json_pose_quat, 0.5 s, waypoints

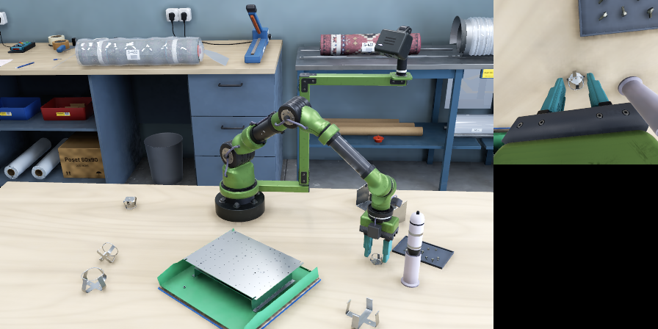R 277 429 28, 0 0 -100, 45 90 0, 43. Camera 1553 246 907, -90 -13 -42, -12 99 -4
{"arm": {"position": [0.277, 0.429, 0.028], "rotation": [0.001, -0.229, -0.973, -0.001], "gripper": 0.043}}

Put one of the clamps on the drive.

{"arm": {"rotation": [0.000, -0.229, -0.973, 0.001], "gripper": 0.004}}
